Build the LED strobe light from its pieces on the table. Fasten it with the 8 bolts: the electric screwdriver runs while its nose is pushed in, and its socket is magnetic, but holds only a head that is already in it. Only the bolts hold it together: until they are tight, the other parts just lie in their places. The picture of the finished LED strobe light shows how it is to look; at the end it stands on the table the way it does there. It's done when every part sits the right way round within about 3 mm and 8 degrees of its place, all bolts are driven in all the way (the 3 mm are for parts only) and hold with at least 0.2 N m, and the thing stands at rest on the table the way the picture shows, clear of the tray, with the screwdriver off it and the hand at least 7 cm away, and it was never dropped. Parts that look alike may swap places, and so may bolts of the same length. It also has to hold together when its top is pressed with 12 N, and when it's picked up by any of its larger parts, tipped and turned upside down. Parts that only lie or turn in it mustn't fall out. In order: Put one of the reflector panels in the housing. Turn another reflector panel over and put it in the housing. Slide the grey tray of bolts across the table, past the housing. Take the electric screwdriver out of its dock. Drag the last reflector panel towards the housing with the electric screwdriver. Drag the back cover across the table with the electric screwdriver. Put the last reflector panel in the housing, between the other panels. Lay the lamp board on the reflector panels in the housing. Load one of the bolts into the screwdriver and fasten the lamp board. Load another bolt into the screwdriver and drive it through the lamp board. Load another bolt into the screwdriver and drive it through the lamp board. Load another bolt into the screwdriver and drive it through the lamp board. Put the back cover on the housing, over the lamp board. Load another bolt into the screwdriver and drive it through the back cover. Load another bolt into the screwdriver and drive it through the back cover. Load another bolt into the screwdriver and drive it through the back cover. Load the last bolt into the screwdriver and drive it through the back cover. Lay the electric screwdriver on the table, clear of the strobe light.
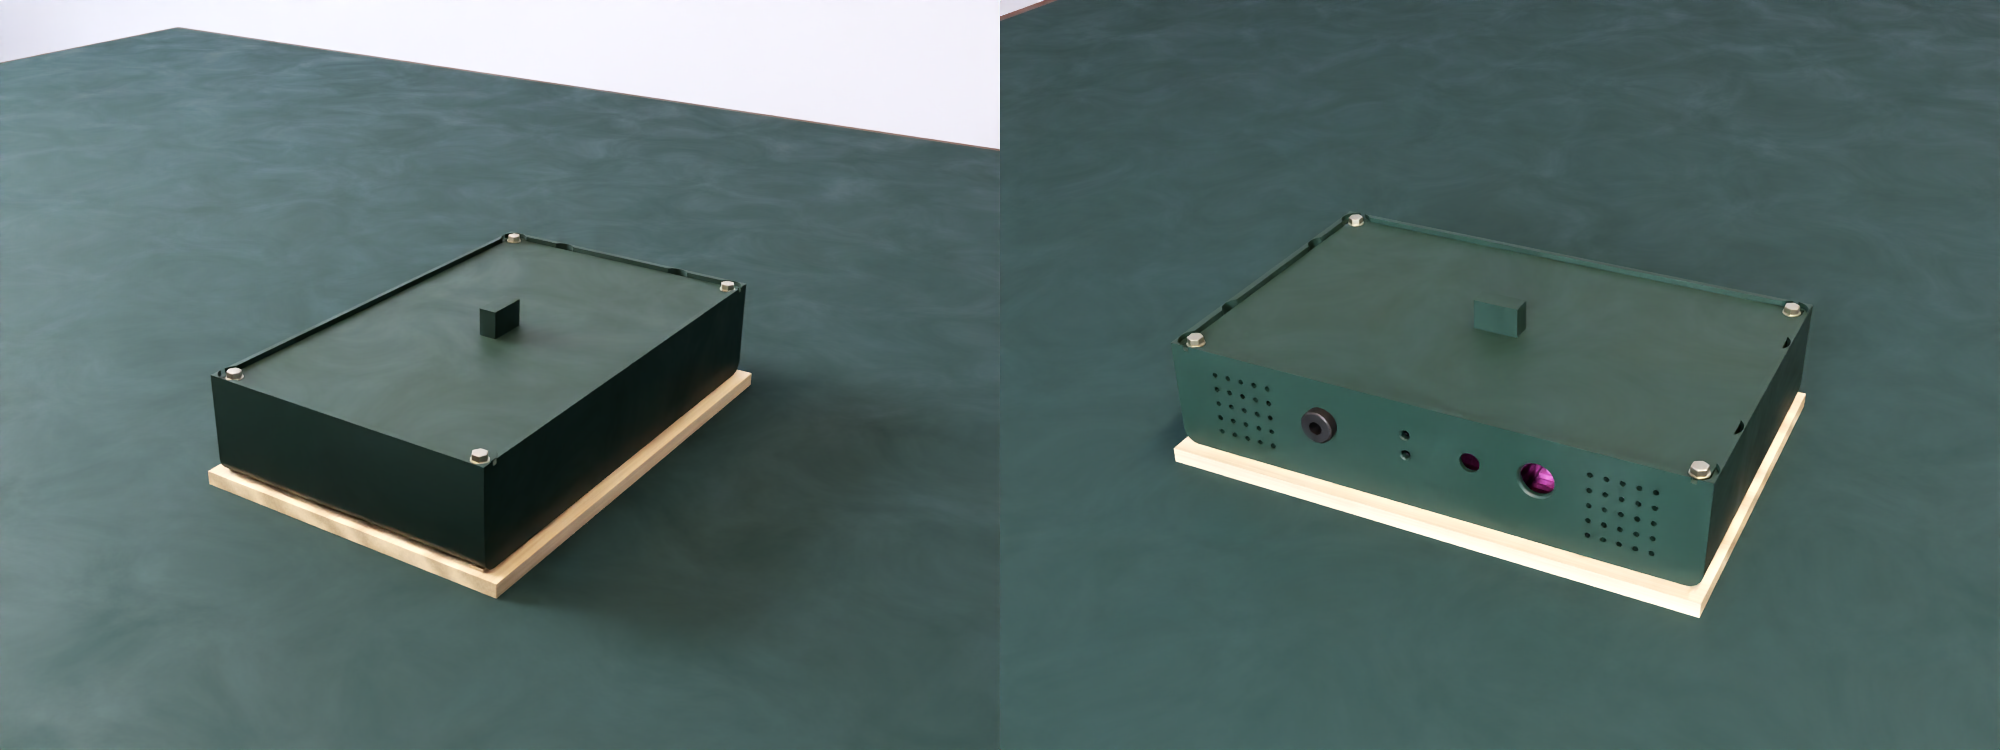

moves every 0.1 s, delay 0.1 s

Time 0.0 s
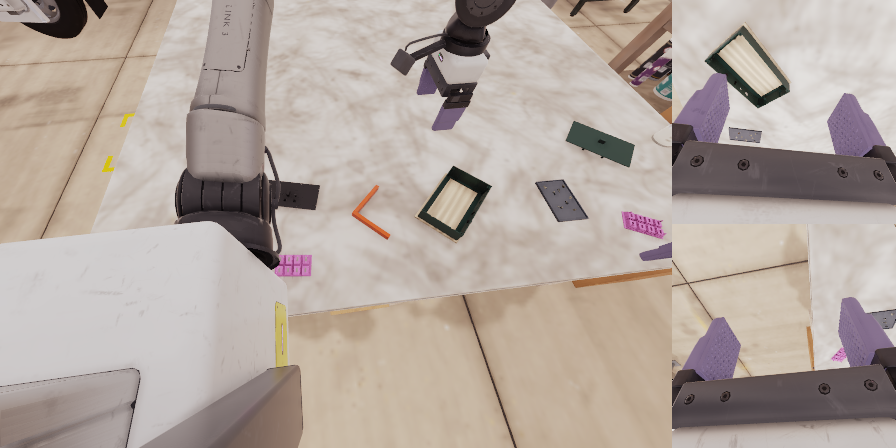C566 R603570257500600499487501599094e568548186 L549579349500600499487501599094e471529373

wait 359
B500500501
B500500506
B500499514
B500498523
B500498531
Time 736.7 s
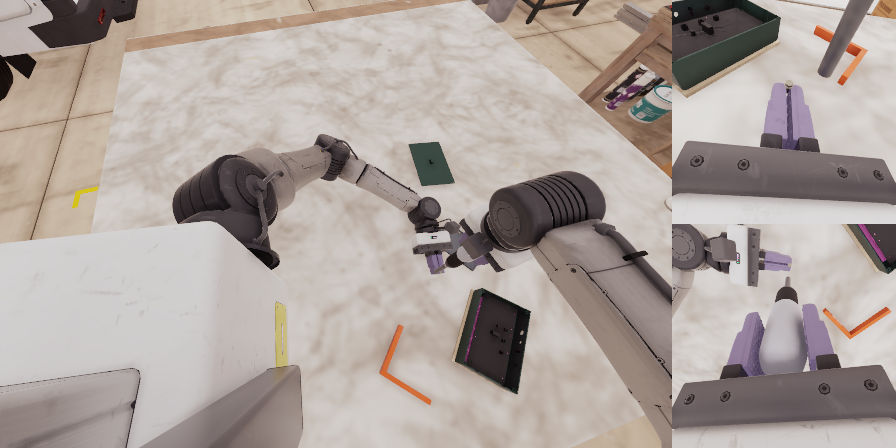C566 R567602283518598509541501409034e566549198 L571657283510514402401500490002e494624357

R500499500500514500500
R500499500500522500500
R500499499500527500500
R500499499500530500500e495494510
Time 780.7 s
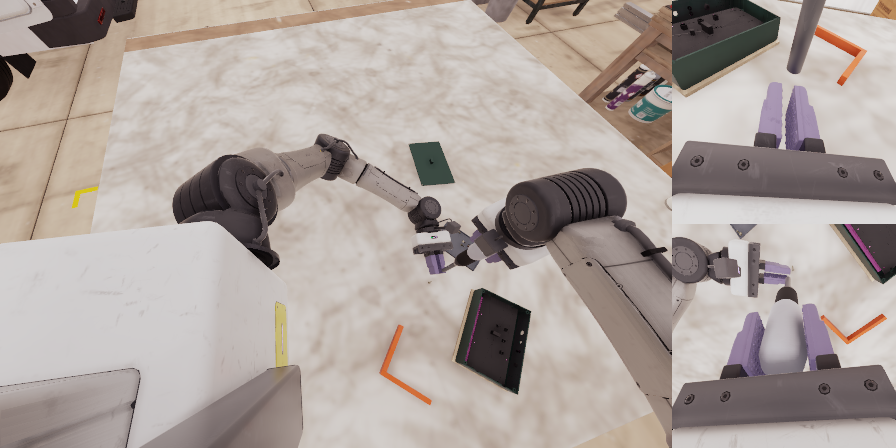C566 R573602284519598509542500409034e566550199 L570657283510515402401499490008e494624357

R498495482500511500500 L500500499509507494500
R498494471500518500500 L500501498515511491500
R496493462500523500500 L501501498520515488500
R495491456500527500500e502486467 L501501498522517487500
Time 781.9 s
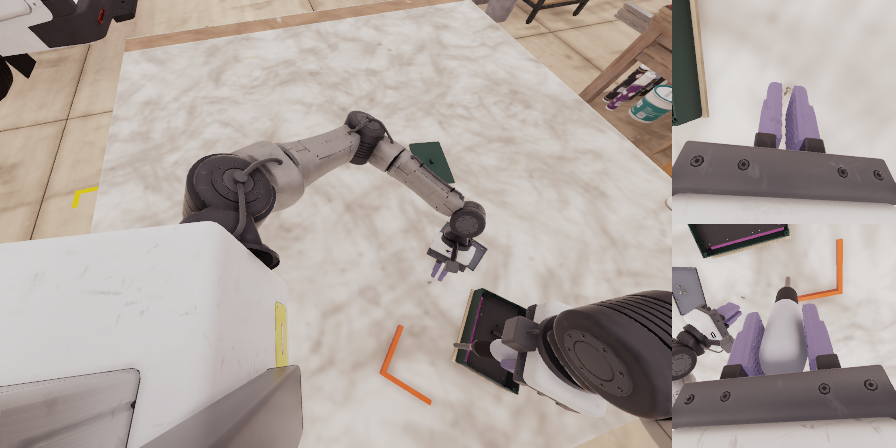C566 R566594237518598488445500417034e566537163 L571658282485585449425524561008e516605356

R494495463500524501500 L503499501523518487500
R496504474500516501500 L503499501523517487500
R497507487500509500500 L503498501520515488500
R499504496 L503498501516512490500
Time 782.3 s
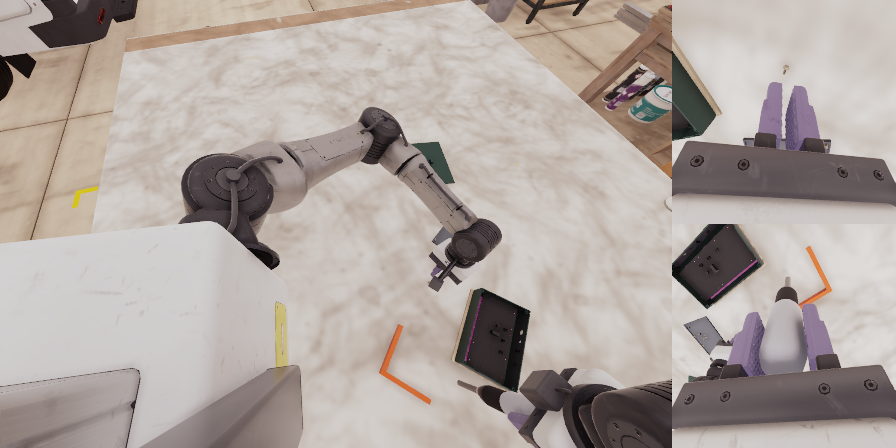C566 R564593221513598483420500440034e563536149 L572658283495599484448511585008e524600352

R500501500 L502499501511508494500
R500500500 L501499501505504497500
L500500500502501499500
hold
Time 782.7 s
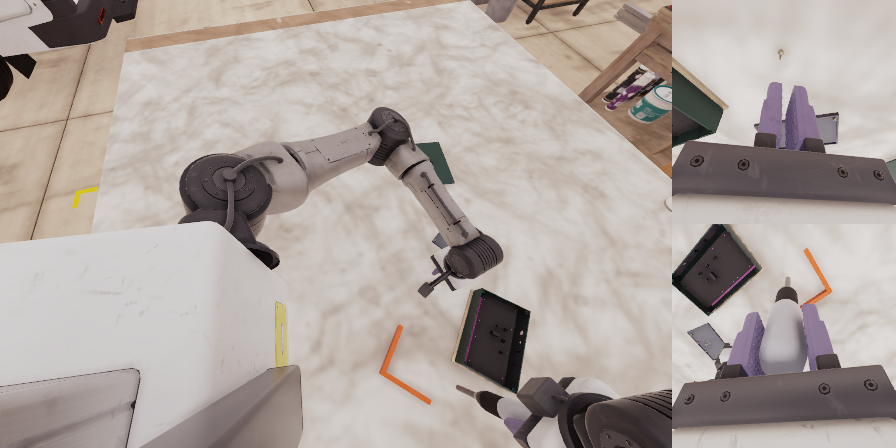C566 R563595220513598482418500443034e563536148 L573658283505600501460501592008e527599350

hold
L501500500
hold
hold
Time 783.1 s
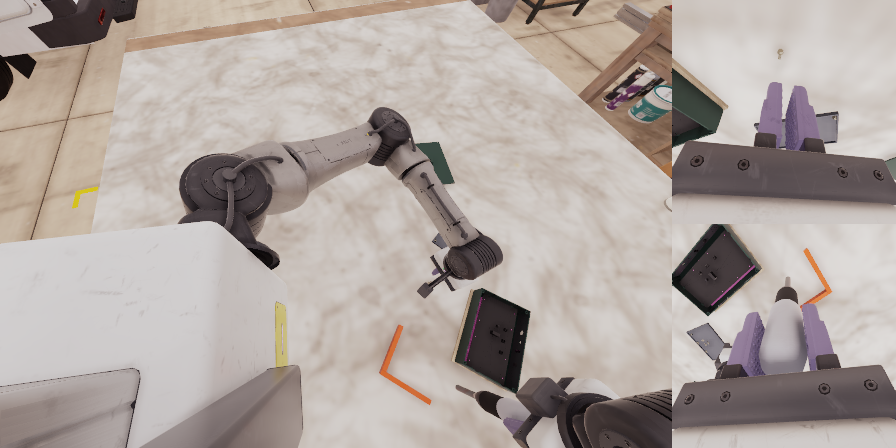C566 R563595220513598482418500443034e563537148 L573658283505600502460500592008e527599350

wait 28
L501503500
L502508500
L504516500500499501500
L506523500499499501500
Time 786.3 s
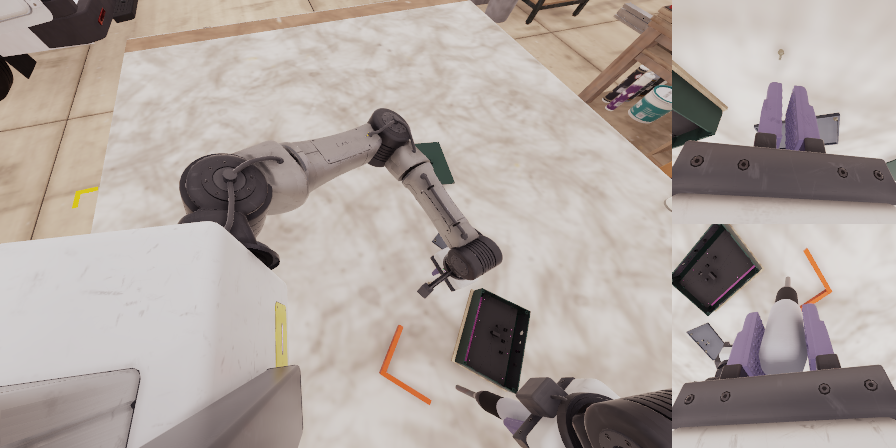C566 R563595220513598482418500443034e563537148 L573659283505600502460500592008e527599349

L506527499499499501500e502510492
L505527499
L505521499500499500500
L503514500
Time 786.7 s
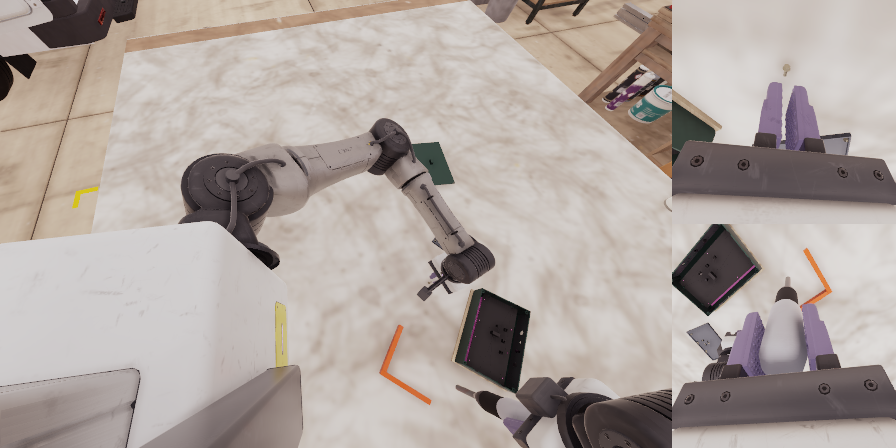C566 R563595220513598482418500443034e563537148 L576670283503600501459500591008e528604346

L501508500
L500505500
hold
hold
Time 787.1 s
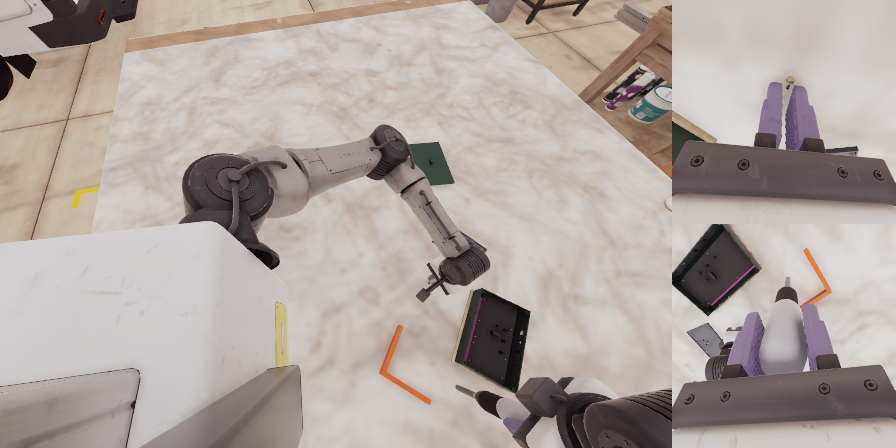C566 R563595220513598482418500443034e563537148 L576675283503600501458500591008e528606345

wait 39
L499499500
hold
L499501500
L500501500500500500497
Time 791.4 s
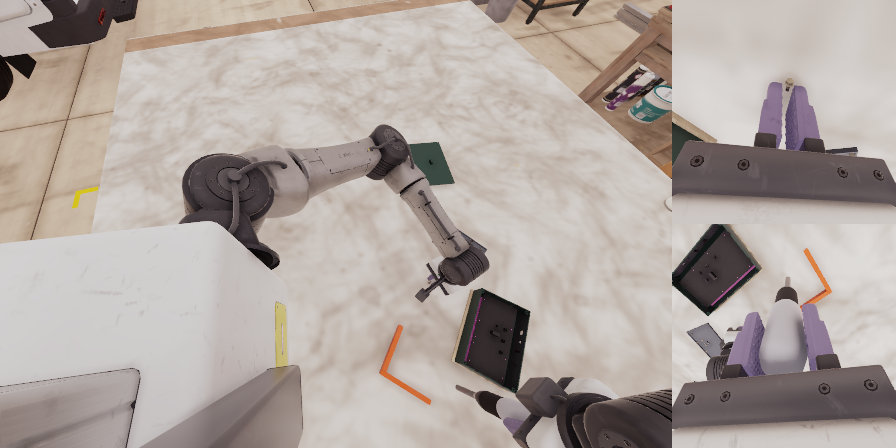C566 R563595220513598482418500443034e563537148 L576674283503600501458501591008e528606345

hold
hold
L500500500500500500504
L500500499500500500504
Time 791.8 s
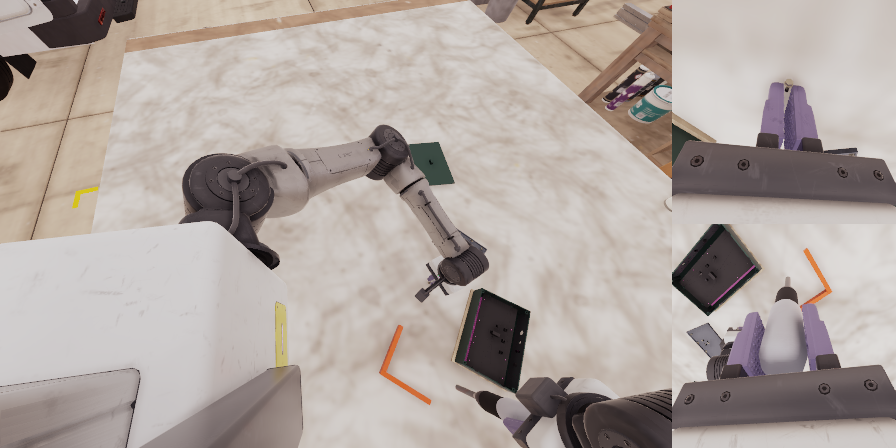C566 R563595220513598482418500443034e563537148 L576675283503600501458500591002e528606345

L500501499500500500504
hold
hold
hold
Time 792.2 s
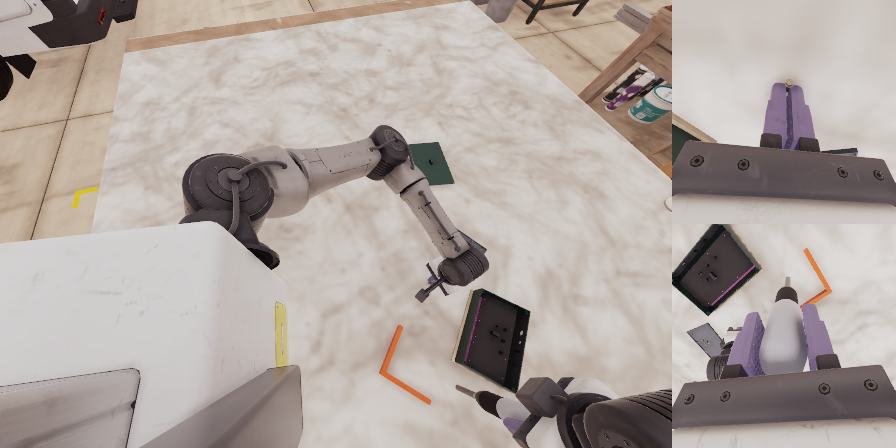C566 R563595220513598482418500443034e563537148 L576675282503600501458500591002e528606345

hold
hold
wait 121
R500499503 L500497501
R501499508 L500491501
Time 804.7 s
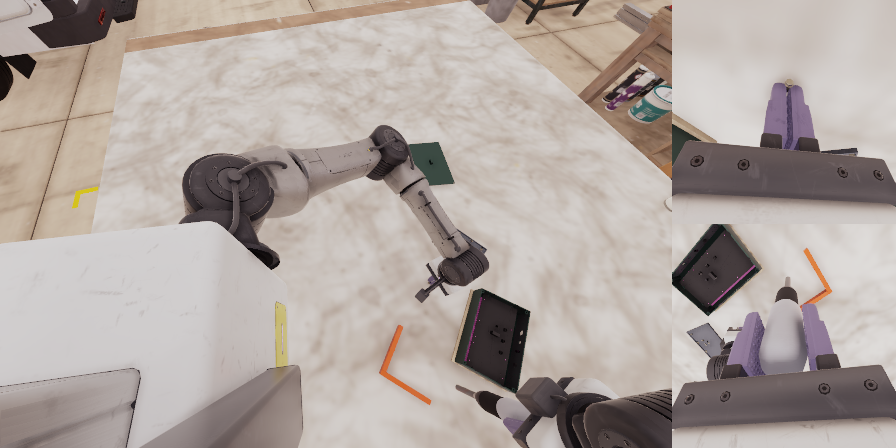C566 R563595220513598482418500443034e563537148 L576675283503600501458500591002e528606345

R502499518e503496520 L500483503497498502500
R503499530 L498477505492494505500
R503499539 L496479507486490508500
R501499543 L494487508481486511500
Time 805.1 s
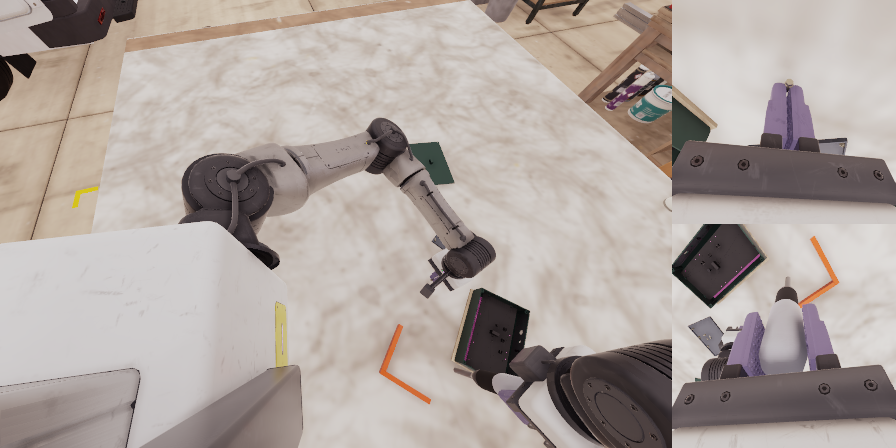C566 R564595229512598482418500443034e564536156 L575667284498600493453506588002e526604348

R501499545 L494494509478483513500
R501499546500500500500e499500546 L494496509477482513500
R501500546 L496495510476482513500e478505516
R501500546 L496494511476483513500
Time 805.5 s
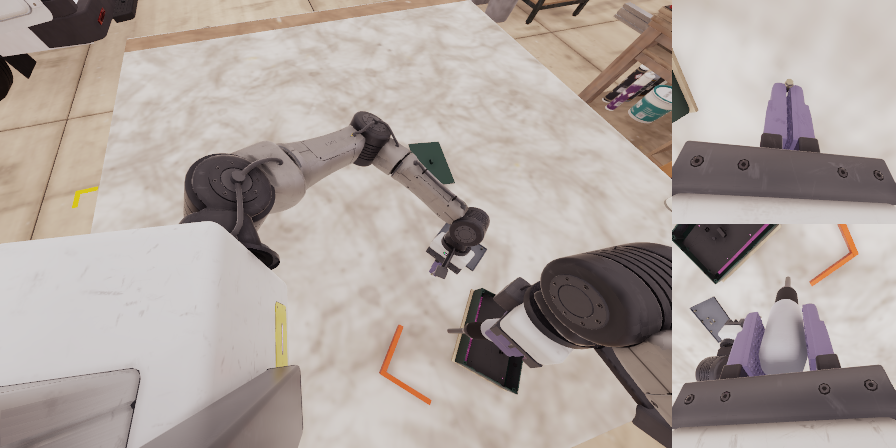C566 R565594249512598482418500443034e566536175 L572663287486590460430520569002e518605355

R502500546 L497493511477483513500
R503502546 L495494510477483513500
R503502545 L495493509477482513500
R502503545e488507543 L496493510477483513500
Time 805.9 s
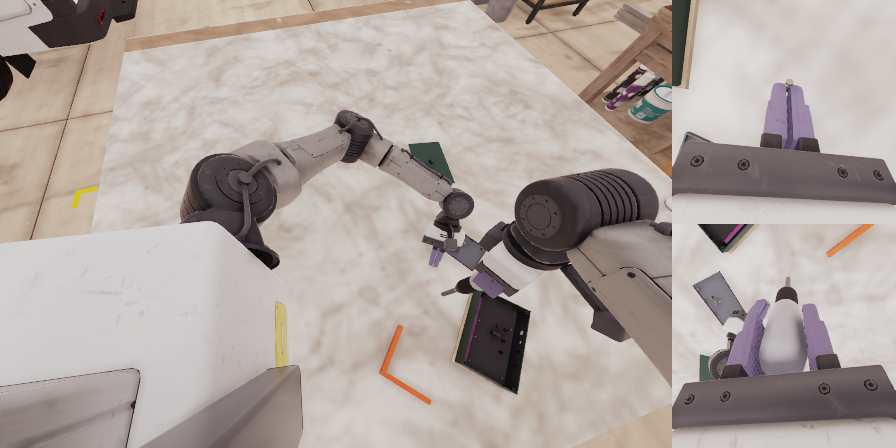C566 R566596271512598482418500443034e563540199 L570660293486564425410523536002e506609361

R502508535 L498493512476483514500
R501516521 L498493512476483513500
R501516508 L497493509477483513500
R501509501 L498494504479484513500
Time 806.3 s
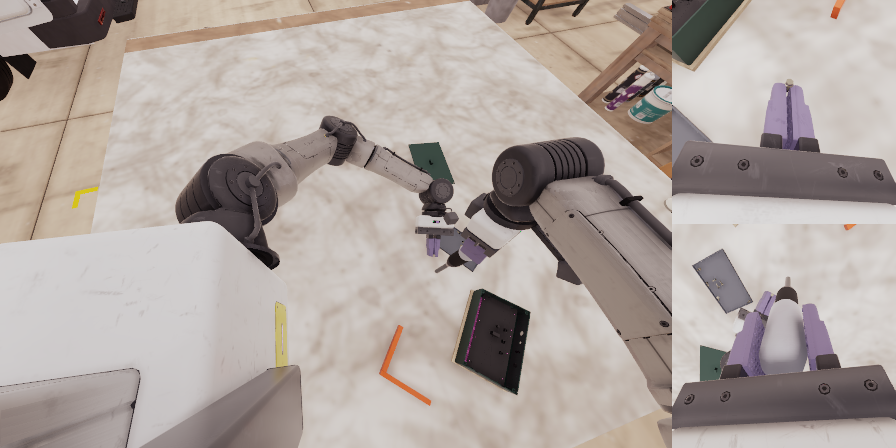C565 R566601281512598482418500443034e560543209 L570658297496537407401513509002e499614362

R501503500 L501496492483487510500
L503499475488491506500e492522489
L503501466493495503500
L502502468
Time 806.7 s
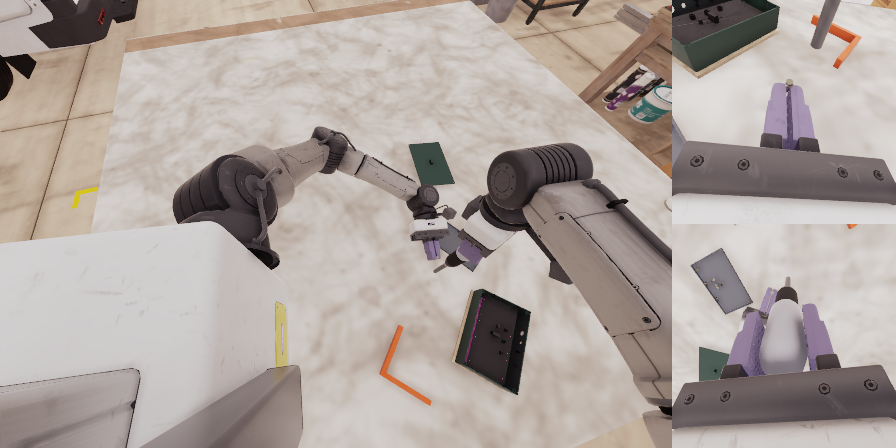C565 R566602281513598482418500443034e560545210 L570656291509515402400500491002e493620360

L502501479
L501501490
hold
hold
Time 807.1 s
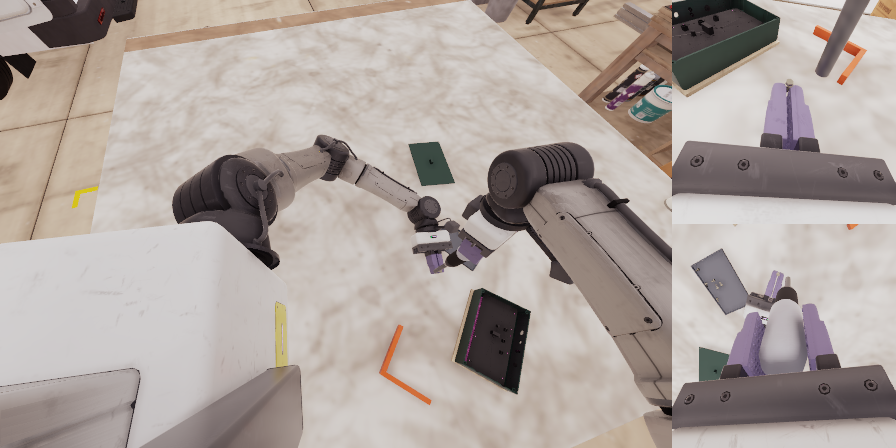C566 R566602281513598482418500443034e560545210 L570657283510514402401500490002e494624357

L500500500
hold
hold
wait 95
R504500501
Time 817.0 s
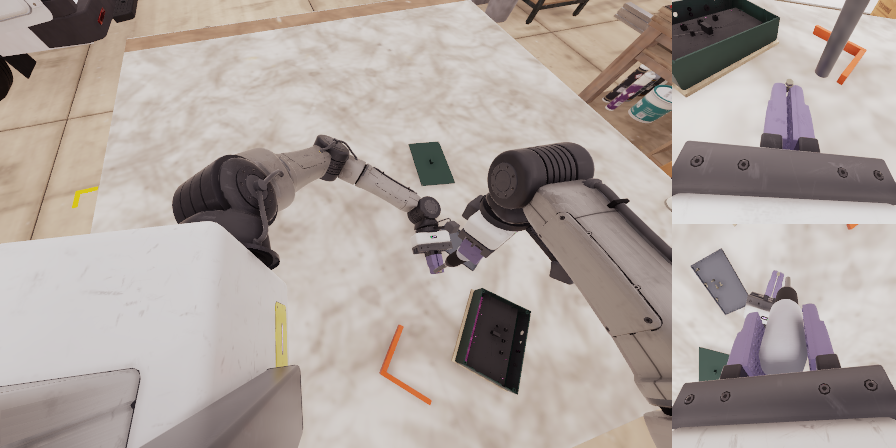C566 R566602281513598482418500443034e560545210 L570657283510514402401500490002e494624357

R508501501
R511502501
R512503502
R509504501
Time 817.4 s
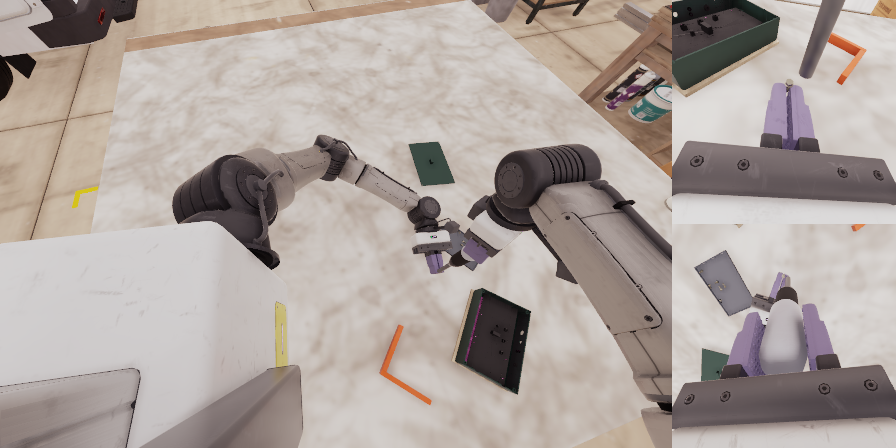C566 R570603282512598482418500443034e560546210 L570657283510514402401500490002e494624357

R504504501
R501503500
R500502500e499498501
R500502500
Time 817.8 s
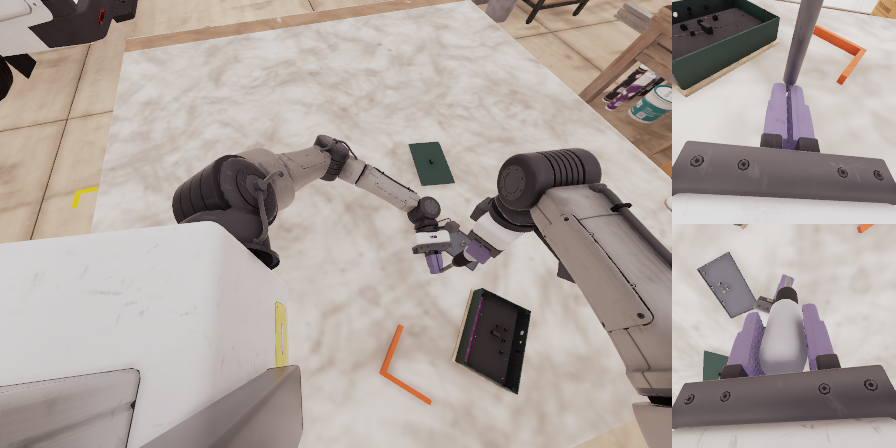C566 R571605282512598482418500443034e560548211 L570657283510514402401500490002e494624357

hold
R500501500500491500500
R500501500500481500500
R501501501500475500500
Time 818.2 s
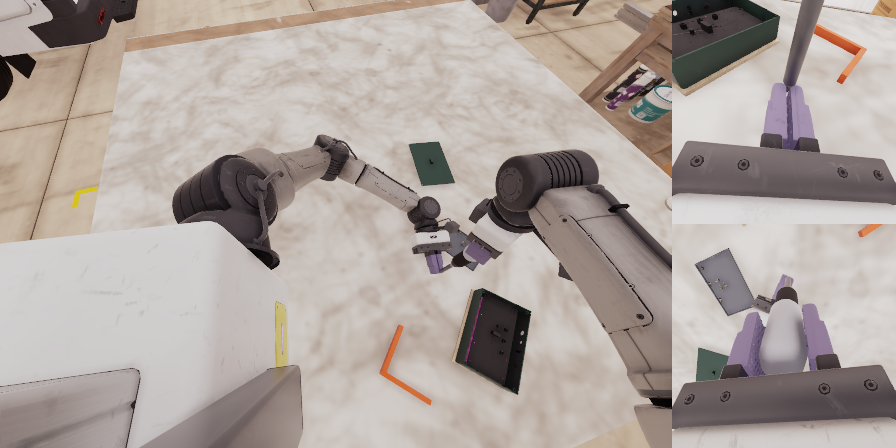C566 R571605282514598483423500436034e560547210 L570657283510515402401500490002e494624357

R501500501500473500500e502499495
R500500501500473500500 L500499500500500500504
R500500501500473500500
R501500501500474500500
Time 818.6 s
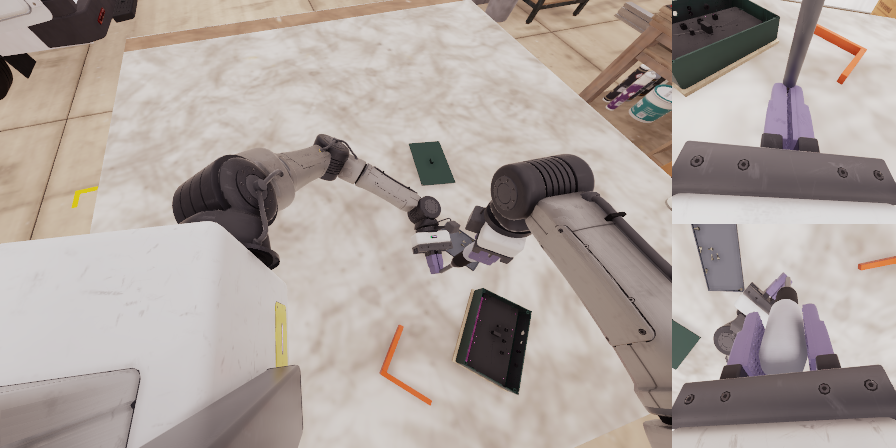C566 R572605282519598490454500411034e561547208 L570656283510515402401500490002e494624357

R501500501500474500500e504500492
R501500501501474500500
R501500501501473500500
R500501501500473500500
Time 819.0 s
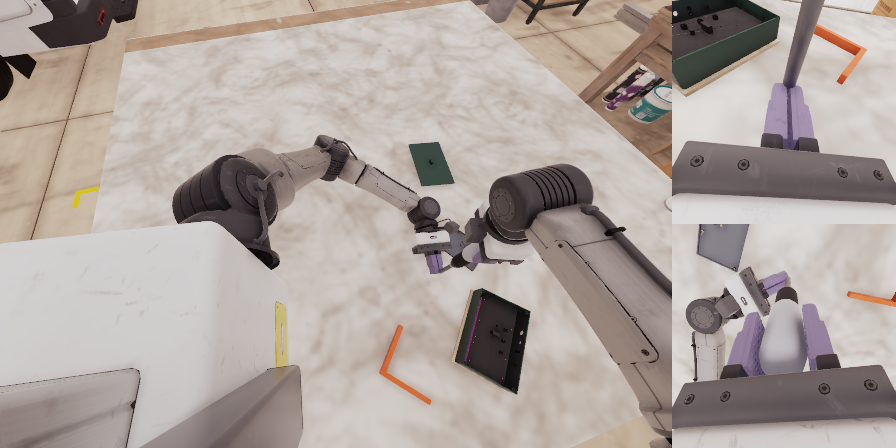C566 R572606283521598498492500400034e563548204 L570657283510515402401500490002e494624357

R500501502500474500500e503501493
R500501501500474500500
R500500501501474500500 L501499500499500500500
R501501500501482500500
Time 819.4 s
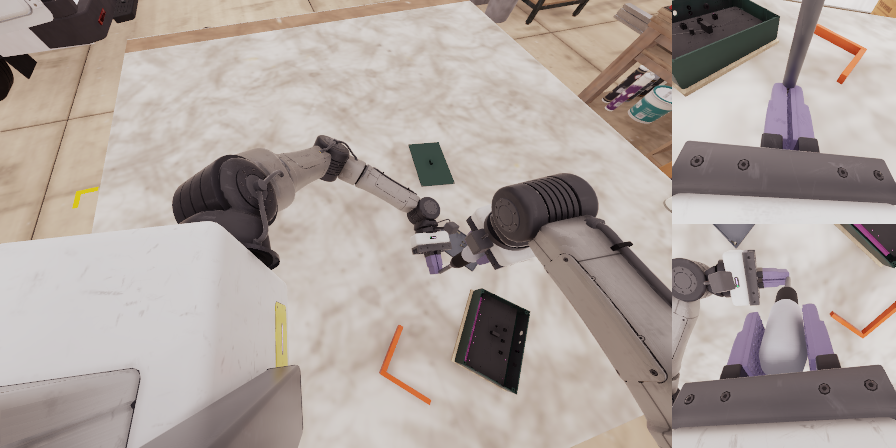C566 R572607284519598507536500407034e565550200 L570658283510515402401500490002e494625357

R501500500500493500500
R500500501
hold
hold
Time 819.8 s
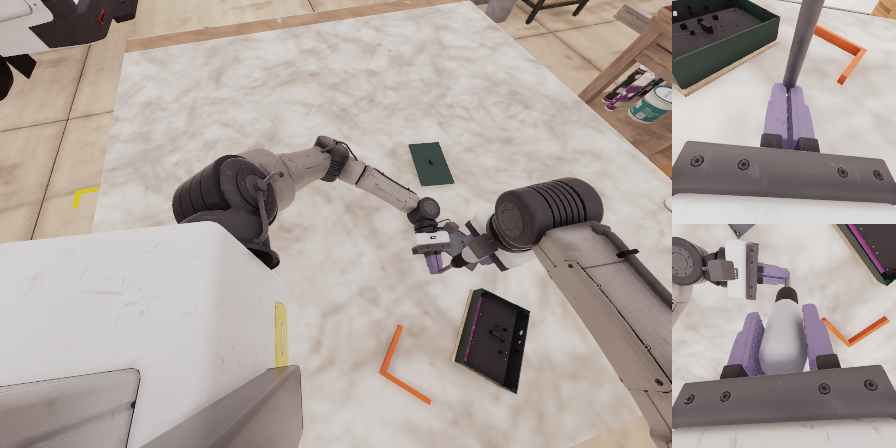C566 R573607284519598508542500409034e565551199 L570658283510514402401500490002e494625356

hold
hold
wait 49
R500500500500502500500
R500500500500511500500
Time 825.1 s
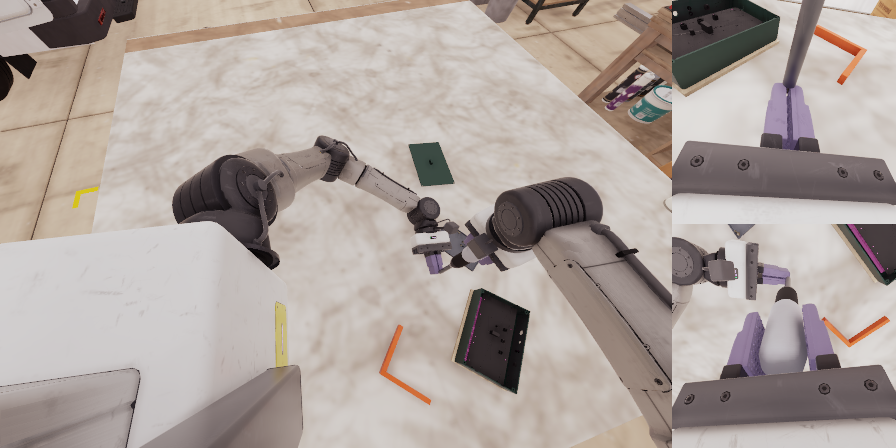C566 R573607284519598508540500409034e565551200 L570658283510514402401500490002e494625356

R500500499500521500500
R500500499501526500500e496495507
R500500499501527500500
R500500499500526500500
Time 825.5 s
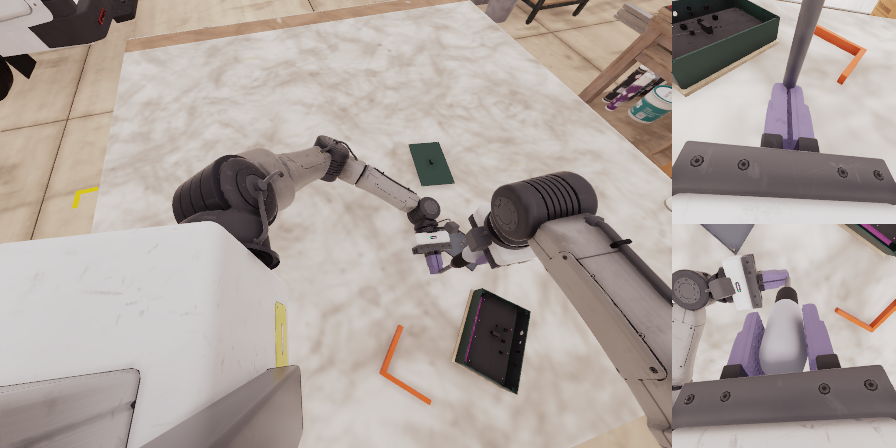C566 R573606283521598503512500401034e564549202 L570657283510514402401500490001e494624357

R500500499500526500500
R500500499500527500500
R500500499500527500500e496497509
R500500499500526500500
